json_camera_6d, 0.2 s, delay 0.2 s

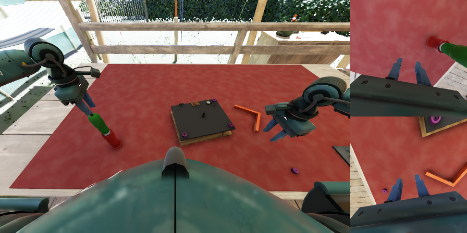R 375 69 457, -1 64 77, -14 -76 63, 33. L -339 -32 465, 1 64 77, 20 75 -63, 36. Base. Head 0 50. Camera 486, 0 -64 -77
{"right": {"position": [0.375, 0.069, 0.457], "rotation": [-0.990, 0.105, -0.096, -0.142, -0.764, 0.629], "gripper": 0.033}, "left": {"position": [-0.339, -0.032, 0.465], "rotation": [0.979, -0.160, 0.127, 0.204, 0.749, -0.631], "gripper": 0.036}, "base": [0.000, 0.000, 0.000], "head": [0.000, 0.873]}

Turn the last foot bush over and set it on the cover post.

{"right": {"position": [0.431, 0.136, 0.423], "rotation": [-0.990, 0.109, -0.091, -0.142, -0.757, 0.638], "gripper": 0.035}, "left": {"position": [-0.339, -0.032, 0.465], "rotation": [0.979, -0.160, 0.127, 0.204, 0.749, -0.630], "gripper": 0.036}, "base": [0.000, 0.000, 0.000], "head": [0.000, 0.871]}
